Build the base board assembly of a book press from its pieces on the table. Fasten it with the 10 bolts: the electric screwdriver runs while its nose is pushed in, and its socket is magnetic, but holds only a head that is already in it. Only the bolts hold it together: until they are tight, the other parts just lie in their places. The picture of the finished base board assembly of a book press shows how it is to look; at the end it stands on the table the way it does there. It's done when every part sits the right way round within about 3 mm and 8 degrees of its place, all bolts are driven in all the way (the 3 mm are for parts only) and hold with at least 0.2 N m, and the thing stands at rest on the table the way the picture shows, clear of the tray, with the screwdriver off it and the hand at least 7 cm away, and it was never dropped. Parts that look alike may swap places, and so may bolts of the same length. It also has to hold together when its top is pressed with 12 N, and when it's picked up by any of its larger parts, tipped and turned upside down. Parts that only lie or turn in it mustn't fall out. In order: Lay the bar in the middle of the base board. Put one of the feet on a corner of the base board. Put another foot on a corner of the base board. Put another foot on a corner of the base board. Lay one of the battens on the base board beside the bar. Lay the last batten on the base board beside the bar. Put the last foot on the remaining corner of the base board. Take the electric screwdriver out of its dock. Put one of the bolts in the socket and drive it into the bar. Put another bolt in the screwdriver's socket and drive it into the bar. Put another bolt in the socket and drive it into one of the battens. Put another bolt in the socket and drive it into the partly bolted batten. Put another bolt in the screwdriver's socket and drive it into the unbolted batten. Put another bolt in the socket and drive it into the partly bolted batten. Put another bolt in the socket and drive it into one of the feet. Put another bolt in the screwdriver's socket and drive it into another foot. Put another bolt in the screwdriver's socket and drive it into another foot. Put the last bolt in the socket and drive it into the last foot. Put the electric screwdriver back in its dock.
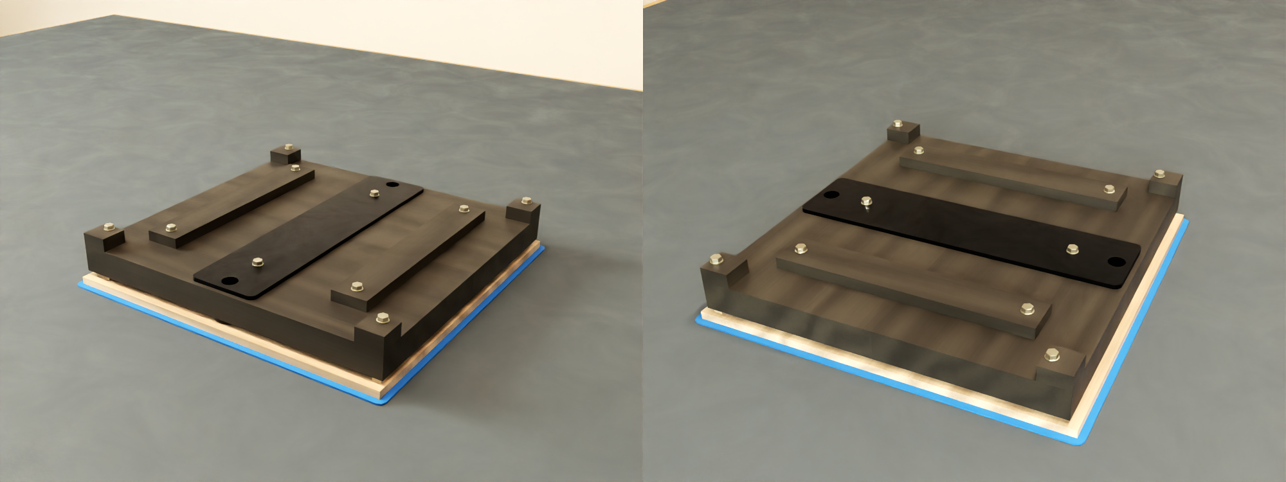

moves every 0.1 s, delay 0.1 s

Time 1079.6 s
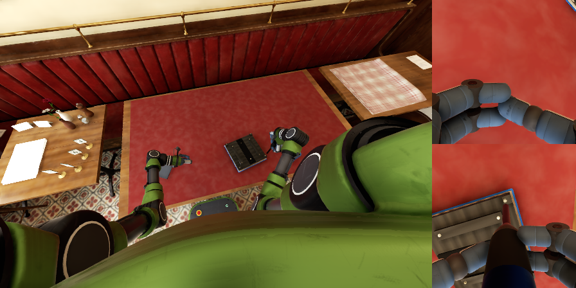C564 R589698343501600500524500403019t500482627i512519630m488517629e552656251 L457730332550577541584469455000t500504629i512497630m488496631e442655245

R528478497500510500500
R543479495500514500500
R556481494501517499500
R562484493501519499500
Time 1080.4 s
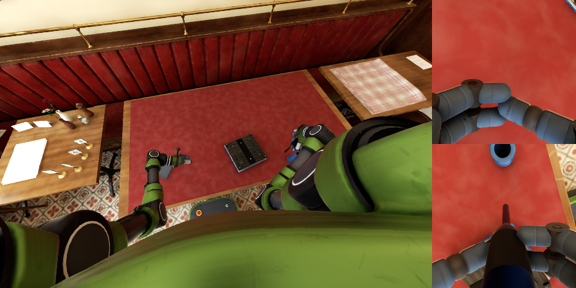C564 R620688341501600500490500400019t500482627i512519630m488517629e561656262 L457730332550576541584469455000t500504629i512497630m488496631e442655245

R555488493501517499500
R544490494501514499500
R528493495500509499500
R515495497
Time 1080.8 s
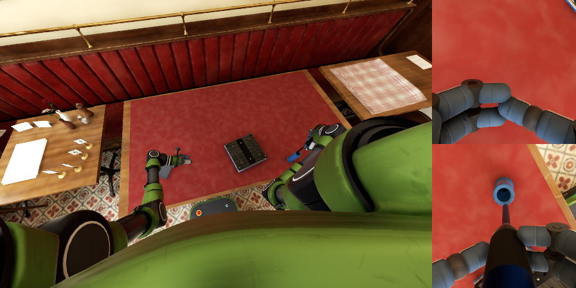C564 R635685340501600501474501403019t500482627i512519630m488517629e568655267 L457730332550577541584469455000t500504629i512497630m488496631e442655244

hold
hold
hold
hold
hold
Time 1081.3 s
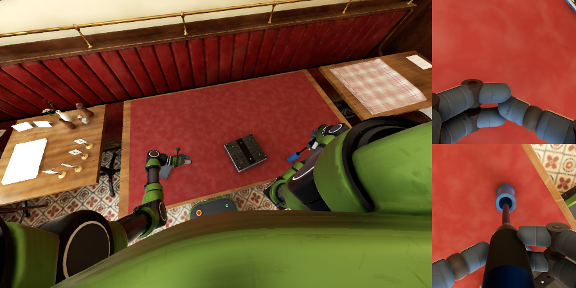C564 R636684340502600500472501404019t500482627i512519630m488517629e569655268 L457730332550577541584469455000t500504629i512497630m488496631e442655244

hold
Ri500487493
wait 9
R499500499t500516490i500487494m500488494
R499507498
R499517498
R499529498
R499538498
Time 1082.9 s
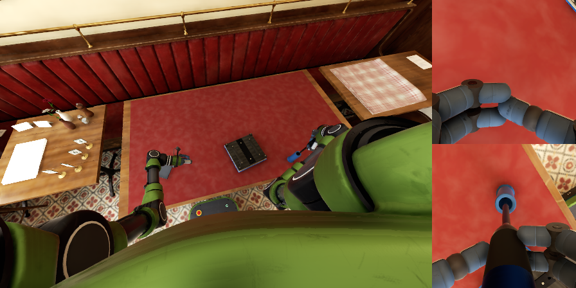C564 R636686340502600500473501404019t500482627i512519630m488517629e568655268 L457730332550577541584469455000t500504629i512497630m488496631e442655244

R499544499
R499547499
R499545499
R499541498
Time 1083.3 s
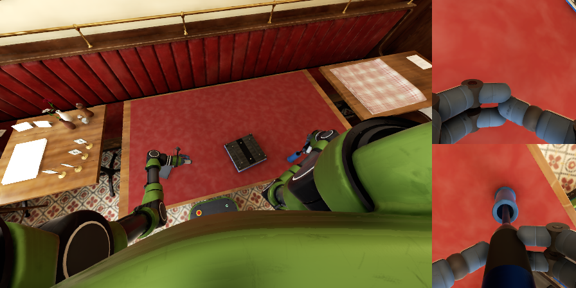C564 R636699340501600500473500404019t500482627i512519630m488517629e566655266 L457730332550577541584469455000t500504629i512497630m488496631e442655245

R499532498
R500523498
R500515499
R500511499
